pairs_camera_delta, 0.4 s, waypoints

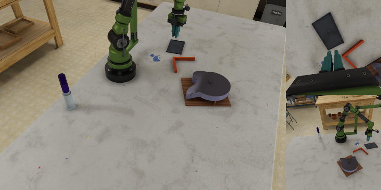R 191 -357 1348, -1 71 70, 83 39 -39, 10. Camera 811, 1 -71 -70

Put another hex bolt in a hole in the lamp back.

position x=-16 y=+3 z=+54 rotation rx=+0.3 ry=+2.1 rz=+2.0
